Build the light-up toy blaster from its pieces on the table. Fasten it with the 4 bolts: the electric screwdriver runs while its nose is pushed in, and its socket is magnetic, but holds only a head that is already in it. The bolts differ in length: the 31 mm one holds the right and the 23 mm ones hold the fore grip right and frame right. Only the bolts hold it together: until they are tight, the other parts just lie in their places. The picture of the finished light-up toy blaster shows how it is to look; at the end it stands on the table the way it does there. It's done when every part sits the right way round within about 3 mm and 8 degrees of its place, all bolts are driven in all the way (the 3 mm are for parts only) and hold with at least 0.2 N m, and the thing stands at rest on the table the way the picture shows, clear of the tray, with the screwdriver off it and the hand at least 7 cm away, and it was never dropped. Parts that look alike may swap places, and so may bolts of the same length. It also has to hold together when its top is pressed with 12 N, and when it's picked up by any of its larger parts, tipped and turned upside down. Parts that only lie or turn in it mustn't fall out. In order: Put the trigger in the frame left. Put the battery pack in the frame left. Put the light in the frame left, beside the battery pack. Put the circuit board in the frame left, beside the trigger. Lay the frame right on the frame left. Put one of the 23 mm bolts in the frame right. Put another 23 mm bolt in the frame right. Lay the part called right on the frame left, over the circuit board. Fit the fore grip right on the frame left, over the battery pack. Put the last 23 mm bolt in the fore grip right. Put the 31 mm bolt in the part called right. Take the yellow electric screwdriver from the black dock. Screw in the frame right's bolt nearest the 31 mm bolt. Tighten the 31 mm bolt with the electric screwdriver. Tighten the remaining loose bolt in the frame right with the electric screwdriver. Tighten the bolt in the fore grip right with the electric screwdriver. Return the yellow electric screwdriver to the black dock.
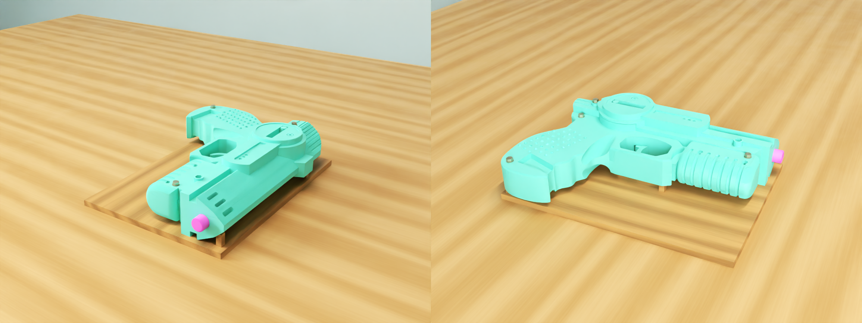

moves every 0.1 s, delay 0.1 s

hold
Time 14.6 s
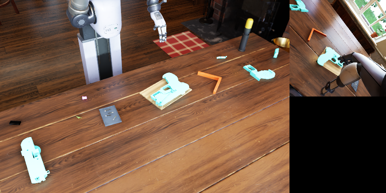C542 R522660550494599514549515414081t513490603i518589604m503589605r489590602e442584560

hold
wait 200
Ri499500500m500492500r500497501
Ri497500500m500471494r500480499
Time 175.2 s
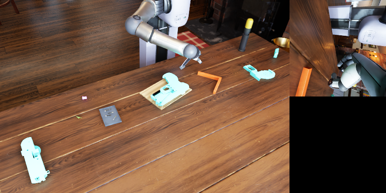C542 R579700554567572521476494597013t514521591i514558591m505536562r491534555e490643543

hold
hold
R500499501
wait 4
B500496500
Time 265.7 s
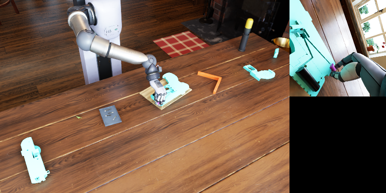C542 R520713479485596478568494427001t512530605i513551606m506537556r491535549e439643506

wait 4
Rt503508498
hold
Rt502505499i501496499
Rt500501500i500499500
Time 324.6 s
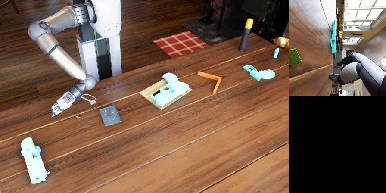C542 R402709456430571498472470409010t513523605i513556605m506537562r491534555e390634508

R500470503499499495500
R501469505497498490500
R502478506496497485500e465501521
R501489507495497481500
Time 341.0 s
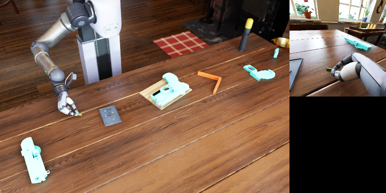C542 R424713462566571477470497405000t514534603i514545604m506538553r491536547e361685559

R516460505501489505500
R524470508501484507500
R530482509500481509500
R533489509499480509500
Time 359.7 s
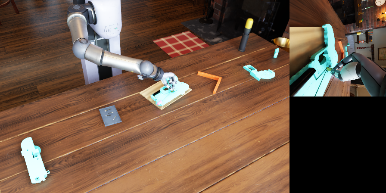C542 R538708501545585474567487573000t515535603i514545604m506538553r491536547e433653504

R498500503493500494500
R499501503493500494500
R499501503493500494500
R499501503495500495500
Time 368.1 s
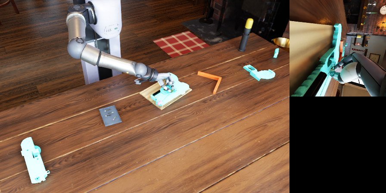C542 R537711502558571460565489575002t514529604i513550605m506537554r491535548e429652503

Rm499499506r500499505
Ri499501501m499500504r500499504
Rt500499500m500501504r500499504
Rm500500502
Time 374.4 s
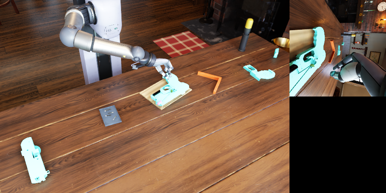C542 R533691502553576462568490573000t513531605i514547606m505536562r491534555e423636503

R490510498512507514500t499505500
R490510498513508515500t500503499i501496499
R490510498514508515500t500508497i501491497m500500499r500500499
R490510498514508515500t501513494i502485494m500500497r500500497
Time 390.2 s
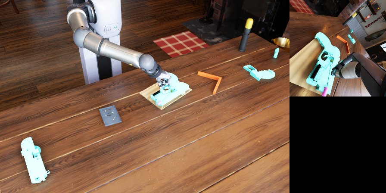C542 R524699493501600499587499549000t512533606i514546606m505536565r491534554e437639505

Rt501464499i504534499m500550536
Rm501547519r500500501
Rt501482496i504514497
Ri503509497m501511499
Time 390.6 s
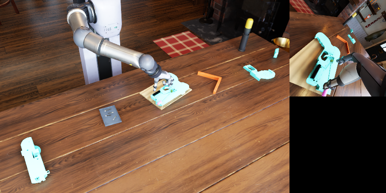C542 R524699493501600499587499549073t512497605i517581607m505583606r491534555e437639505

hold
hold
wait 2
R498499501t500505502i500498500m500494501
R493497500500504500500i500498500
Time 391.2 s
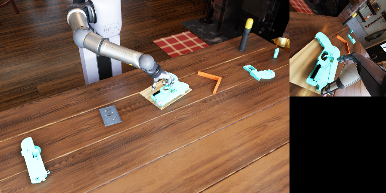C542 R524699493501600499587499549081t512490603i520585606m506590605r491534555e437639505

R486495499500508500500t500507501i500502499m500499500
R479492498500514500500t500510501i500502499m500499500r500500499
R473491497500517500500t500513501i500499500m500496500r500500497
R469490496500520499500t500513501i500497500m500493500
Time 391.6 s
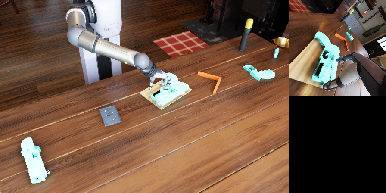C542 R519697492501600499592499539070t512500605i519580607m506585605r491534555e431636504

R468490496500521500500t500493499i501505498m500499500r500500501e460478501
R468490496500522500500
R470490497500522500500i501507498
R473490497500522500500i501506498r500500501
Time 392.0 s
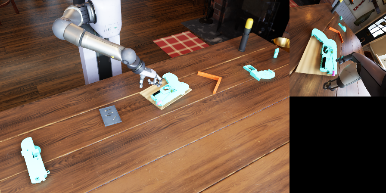C542 R507694490502600499599499513071t512498605i520580607m506583606r491534555e417628504

R475490497500522500500
R477491496500522500500
R480493496500522501500i500505498
R482495497500522501500e500467516
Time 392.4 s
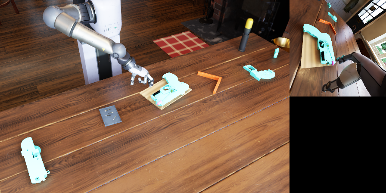C542 R499691488502600498599498486074t512496604i520581607m506583606r491534555e409617507

R485496497500522501500
R487496497500521500500
R489497497500520500500
R491497498500517500500e518473519
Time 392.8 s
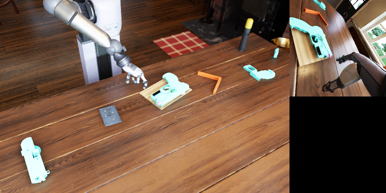C542 R493690487501600498592498461074t512496604i520582606m506583606r491534555e411605514

R494498498500513500500
R497498499500508500500
hold
hold
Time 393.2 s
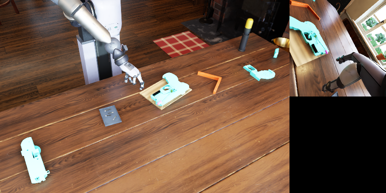C542 R491689486501600498585498448074t512496604i520582606m506583606r491534555e416597519

hold
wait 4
B500502500
B501507500
B502514500
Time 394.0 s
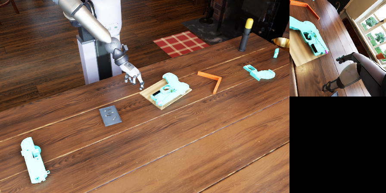C542 R491689486501600498585498447074t512496604i520582606m506583606r491534555e416597520

B503521500
B503528500
B504534500
B505540500
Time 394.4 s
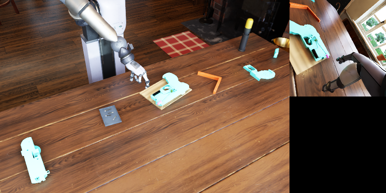C542 R499689489501600498585498447074t512496604i520582606m506583606r491534555e424597523

B506545500
R501500501 B506550500
B506555500
B507560500
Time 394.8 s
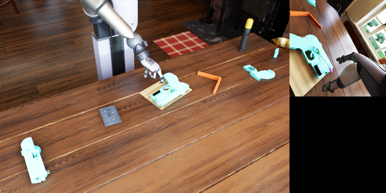C542 R516689497501600498585498447074t512496604i520582606m506583606r491534555e442597530

B508564500
B508566501
B509569501
B509571500
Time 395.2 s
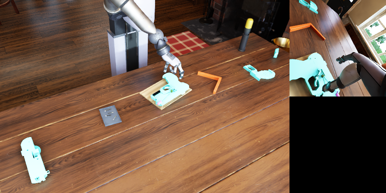C542 R542689508501600498585498447074t512496604i520582606m506583606r491534555e467597541

B509572500
B509573500
B509573500
B509572500
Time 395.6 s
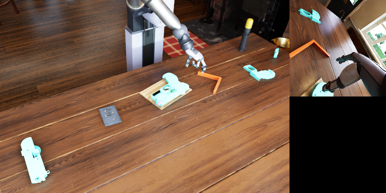C542 R570689520501600498585498448074t512496604i520582606m506583606r491534555e496597553

B509571500
B508570500
B508567500
B508564500
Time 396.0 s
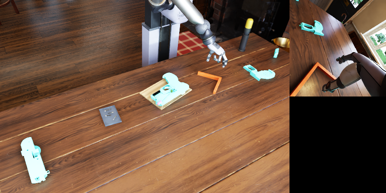C542 R599689532501600498585498448074t512496604i520582606m506583606r491534555e524597566

B507560500
B507556500
B506551501
B506546501
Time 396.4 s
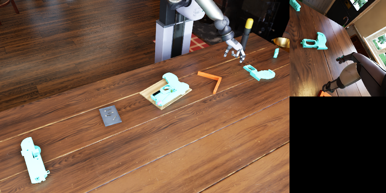C542 R624689543500600498585498448074t512496604i520582606m506583606r491534555e549597576

B505541500
B505535500
B504529500
B503523500
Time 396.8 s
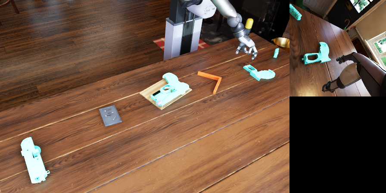C542 R641689550500600498585498448074t512496604i520582606m506583606r491534555e566597583

B501516500
B501509500
hold
hold
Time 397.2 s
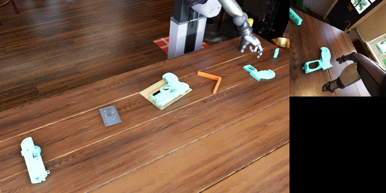C542 R647689553500600498585498448074t512496604i520582606m506583606r491534555e572597586

hold
hold
hold
hold
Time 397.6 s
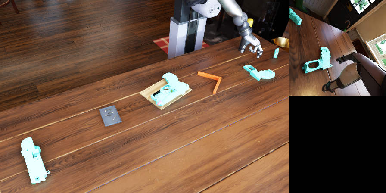C542 R647689553501600498585498448074t512496604i520582606m506583606r491534555e573597586

hold
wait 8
R500499500500501500500
R497500498500504500500
R495500496500508500500
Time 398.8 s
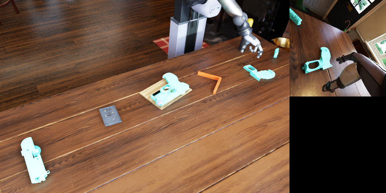C542 R647689553501600498585498447074t512496604i520582606m506583606r491534555e573597586

R494501495500513500500
R495502496500516500500
R498503496500519500500
R500503496500521500500
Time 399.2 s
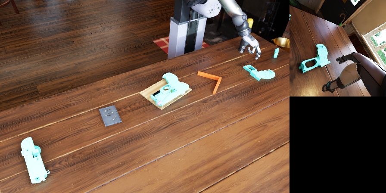C542 R645690551500600498575498434074t512496604i520582606m506583606r491534555e573596587

R502503496500522500500
R504503496500522500500
R506504497500521500500
R507506497500521500500
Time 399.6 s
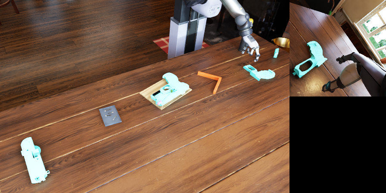C542 R645691549500600498555499417074t512496604i520582606m506583606r491534555e576597586

R509507498500521500500
R512508497500522501500
R515508497499522501500
R517509498499521500500
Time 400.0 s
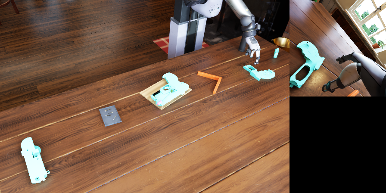C542 R649694547499600499531499405074t512496604i520582606m506583606r491534555e585599586

R517510498500520500500
R516510499500519500500
R514508499500516500500
R512507499499513500500
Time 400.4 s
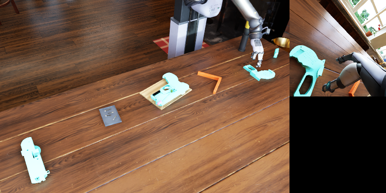C542 R654698546499600499507499400074t512496604i520582606m506583606r491534555e596603586

R510505500500510500500
R508504500500507500500
R504502501500504500500
hold
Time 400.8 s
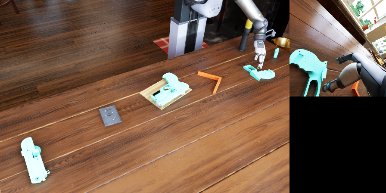C542 R658700545499600499495499400074t512496604i520582606m506583606r491534555e602607587

hold
R500499501
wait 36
R502502501
R508507500
R515514499500501500500
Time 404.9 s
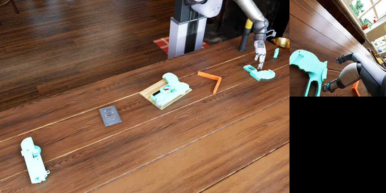C542 R658700545499600499494499400074t512496604i520582606m506583606r491534555e603607587

R522522498500502500500
R525526498500502500500
R523526499e521531498
R518523499500501500500
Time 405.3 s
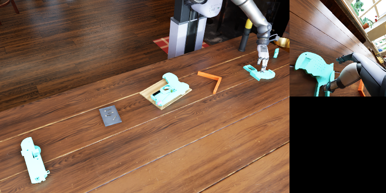C542 R664707545498600499492499400074t512496604i520582606m506583606r491534555e610615586

R512519500
R508515500
R504512501
R501509501
